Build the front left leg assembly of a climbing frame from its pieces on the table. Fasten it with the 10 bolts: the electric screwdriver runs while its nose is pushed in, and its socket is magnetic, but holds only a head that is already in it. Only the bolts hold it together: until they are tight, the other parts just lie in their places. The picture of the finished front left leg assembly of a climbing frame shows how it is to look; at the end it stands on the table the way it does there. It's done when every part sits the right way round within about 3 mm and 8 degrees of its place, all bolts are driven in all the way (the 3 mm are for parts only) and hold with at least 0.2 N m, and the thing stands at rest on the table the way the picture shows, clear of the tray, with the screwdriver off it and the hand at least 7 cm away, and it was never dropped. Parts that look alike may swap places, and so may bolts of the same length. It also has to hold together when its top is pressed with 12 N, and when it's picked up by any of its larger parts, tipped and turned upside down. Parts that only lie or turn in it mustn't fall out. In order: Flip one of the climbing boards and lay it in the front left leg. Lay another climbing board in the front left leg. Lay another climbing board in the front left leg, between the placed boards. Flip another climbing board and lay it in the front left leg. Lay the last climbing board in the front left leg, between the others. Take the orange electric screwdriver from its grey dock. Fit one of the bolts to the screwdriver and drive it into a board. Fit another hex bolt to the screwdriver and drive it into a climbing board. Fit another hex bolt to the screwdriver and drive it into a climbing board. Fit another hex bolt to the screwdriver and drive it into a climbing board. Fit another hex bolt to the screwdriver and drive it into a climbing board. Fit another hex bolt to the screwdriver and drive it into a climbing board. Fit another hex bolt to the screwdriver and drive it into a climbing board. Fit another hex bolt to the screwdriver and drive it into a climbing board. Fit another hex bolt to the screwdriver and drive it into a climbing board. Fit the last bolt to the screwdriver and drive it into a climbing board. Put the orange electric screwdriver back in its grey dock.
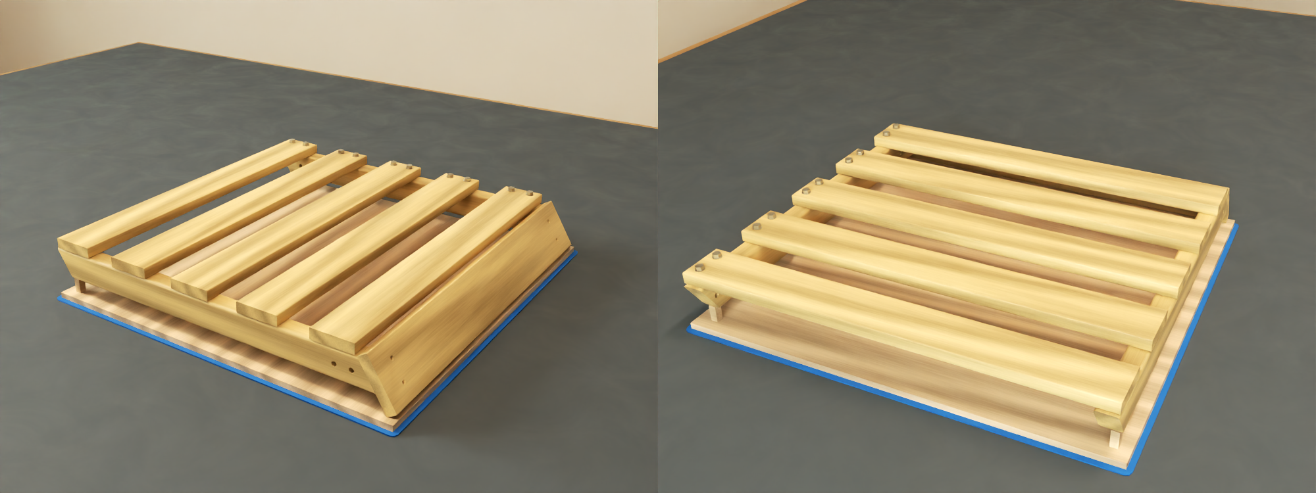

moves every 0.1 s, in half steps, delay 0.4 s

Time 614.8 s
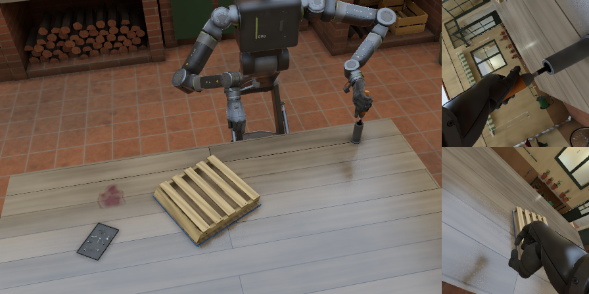C543 R508813609500600498517498401002t517534607i518560608m506543574r490540566l478539560e448797681 L655800626573526437567492574000t564404578i522444594m505453586r488456579l470446579e681757733

L415472481501494502500m500501495r500501497
L397484477500492500500i500503496m500501495r500501497l500501499
L393492475500492500500m500501495r500501497e457530379
L395494474500492500500i500503496m500501495r500501496l500501499
L408492478500492500500m500501495l500501499
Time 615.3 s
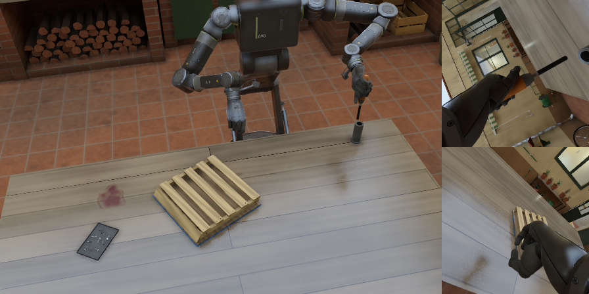C543 R508813609500600498517498401002t517534607i518560608m506543574r490540566l478539560e448797681 L649781625574526438566492575000t564403578i522447593m505455584r489459577l470447578e682752730

L433492487498494501500i500503496m500501495
L462494494r500501496l500501499
L484496500m500501495
Li500502496
Li500502496m500501495r500500496l500501499
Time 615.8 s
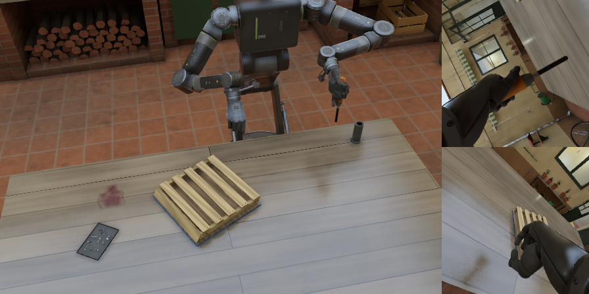C543 R508813609500600498517498401002t517534607i518560608m506543574r490540566l478539560e448797680 L623779619578526443561492579000t564403578i522450592m505458582r489461575l470448577e670760702

Li500502496
Li500502496m500501495r500500496
Li500502496l501501499 B501497500
Li500502496m500501495r499500496 B504493500
Li500502496 B507487500
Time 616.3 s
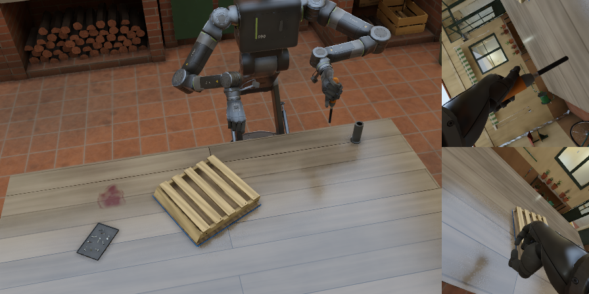C543 R508813609500600498517498401002t517534607i518560608m506543574r490540566l478539560e448797680 L618779618579526444560493580000t564403578i522452590m505460580r489463573l470450576e667762697

Li500502496m500500495r499500496l500501499 B510481500
Li500502496m500500495 B513476500
Li500502496r500500496 B516471501
Li500502496m500500495l500501499 B518466501
Li500502496m500500495 B521460501
